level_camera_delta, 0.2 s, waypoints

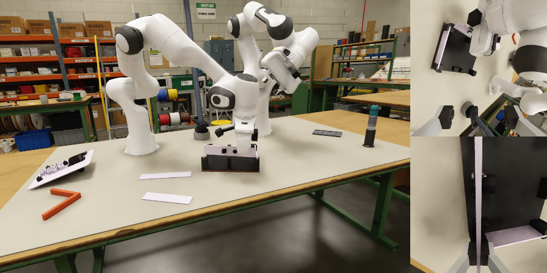R 132 310 845, -2 97 23, 17 -22 96, 3. L 274 85 985, -67 71 -22, -67 -70 -22, 60. Camera 1172, -2 29 96, 100 5 0

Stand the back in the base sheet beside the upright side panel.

R499505500500500500497 L500500500500500500500
